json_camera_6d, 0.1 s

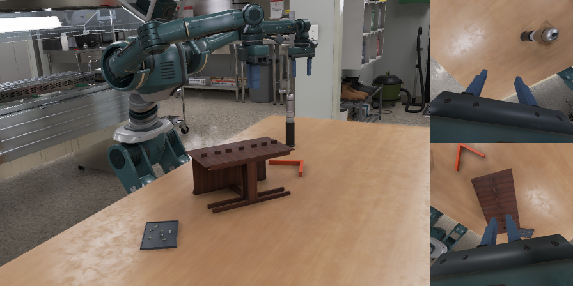R 120 -181 1347, 4 96 29, 40 25 -88, 20. L 391 -314 1965, 5 95 29, -97 12 -21, 60. Base. Camera 595, -5 -95 -29
{"right": {"position": [0.120, -0.181, 1.347], "rotation": [0.914, -0.152, 0.375, 0.403, 0.248, -0.881], "gripper": 0.020}, "left": {"position": [0.391, -0.314, 1.965], "rotation": [0.234, 0.275, -0.933, -0.971, 0.118, -0.209], "gripper": 0.060}, "base": [0.000, 0.000, 0.000]}

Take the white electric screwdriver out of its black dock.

{"right": {"position": [0.119, -0.180, 1.346], "rotation": [0.914, -0.153, 0.375, 0.403, 0.249, -0.881], "gripper": 0.020}, "left": {"position": [0.391, -0.315, 1.963], "rotation": [0.234, 0.276, -0.932, -0.971, 0.120, -0.208], "gripper": 0.060}, "base": [0.000, -0.016, 0.000]}
